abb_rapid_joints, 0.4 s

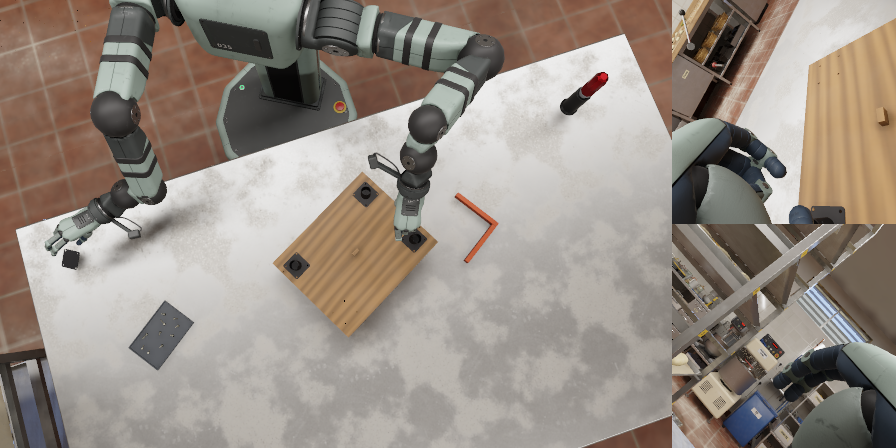R joints 104 -6 7 81 73 33 59, 636 -335 121, 52 -52 -68, 48 -48 73, 53, tips 12 6 104, 20 72 105, 5 72 105, -8 34 55. L joints 171 84 35 117 81 5 -53, 433 423 244, 1 0 -100, -99 -14 -1, 16, tips 14 -19 91, 14 -59 92, 6 -36 62, -8 -34 55. Torso joints 678. Base. Camera 645 330 1418, -15 -3 -99, -21 98 0
T_ROB_R: MoveAbsJ [103.7,-6.3,7.3,81.4,72.6,33.4,58.7], vmax, fine, tool0;
T_ROB_R: g_MoveTo 53.4;
T_ROB_R: Set_thumb [12.2,6.2,104.3];
T_ROB_R: Set_index [19.9,72.0,104.9];
T_ROB_R: Set_middle [5.1,72.4,104.9];
T_ROB_R: Set_ring [-8.4,33.9,55.2];
T_ROB_L: MoveAbsJ [171.1,83.6,35.0,116.7,80.6,5.3,-52.8], vmax, fine, tool0;
T_ROB_L: g_MoveTo 15.6;
T_ROB_L: Set_thumb [14.3,-19.5,90.7];
T_ROB_L: Set_index [14.0,-59.0,92.1];
T_ROB_L: Set_middle [5.6,-36.3,62.1];
T_ROB_L: Set_ring [-8.2,-33.8,55.4];
Set_torso [678.1];
Set_base [0.0,0.0,0.0];

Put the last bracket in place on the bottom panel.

T_ROB_R: MoveAbsJ [95.3,-6.7,6.0,74.1,71.9,34.4,59.4], vmax, fine, tool0;
T_ROB_R: g_MoveTo 53.8;
T_ROB_R: Set_thumb [12.3,6.3,104.3];
T_ROB_R: Set_index [19.9,72.2,104.9];
T_ROB_R: Set_middle [5.0,72.3,104.9];
T_ROB_R: Set_ring [-8.4,33.8,54.9];
T_ROB_L: MoveAbsJ [171.2,83.7,35.0,116.7,80.7,5.3,-52.9], vmax, fine, tool0;
T_ROB_L: Set_thumb [14.3,-19.4,90.6];
T_ROB_L: Set_index [14.0,-59.1,92.1];
T_ROB_L: Set_middle [5.6,-36.3,62.2];
T_ROB_L: Set_ring [-8.2,-33.8,55.0];
